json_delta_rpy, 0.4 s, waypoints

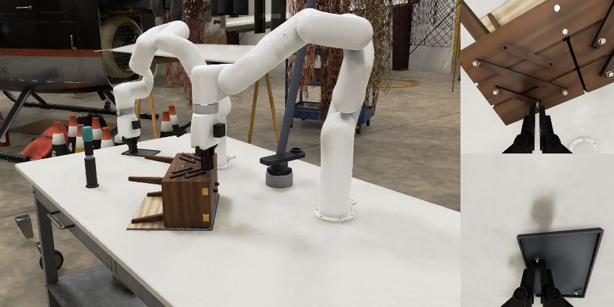R 250 -704 31, -3 22 -98, -90 -43 -7, 8. L 392 124 190, 0 0 -100, -90 -43 0, 6. Camera 1191 1366 635, -56 -78 -27, -81 58 -2

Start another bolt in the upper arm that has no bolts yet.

{"right": {"position": {"x": 0.0, "y": 0.0, "z": -1.0}, "rotation": {"roll": 0.0, "pitch": 0.0, "yaw": -0.1}, "grip": 0.10}, "left": {"position": {"x": -0.1, "y": -0.4, "z": -2.3}, "rotation": {"roll": 0.0, "pitch": 0.0, "yaw": -0.1}, "grip": 0.00}}
